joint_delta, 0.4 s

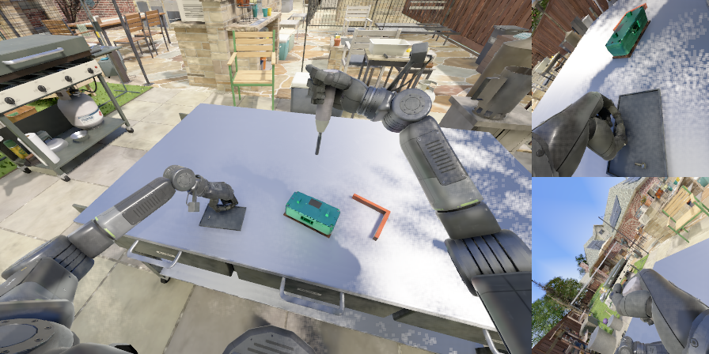R joints 67 17 -38 77 113 -44 42, 568 55 439, -38 92 10, 92 38 3, 0, tips 37 65 102, 19 34 73, 5 32 73, -9 28 70, -21 27 69. L joints 32 51 -35 94 76 -60 -34, 481 273 5, 0 1 -100, -60 80 1, 0, tips 18 -39 107, 20 -52 108, 7 -44 67, -10 -41 60, -22 -40 55. Torso joints 265. Base. Head 14 41. Camera 106 22 597, 68 18 -71, 24 -97 -1

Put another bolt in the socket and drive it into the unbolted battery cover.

R503501498500498499502500t497508495i501511480m499510481r498514480l499512478 L511509506517505483516500t500499499i500502498m500500501r500500501l500500501 B500500500 E499500
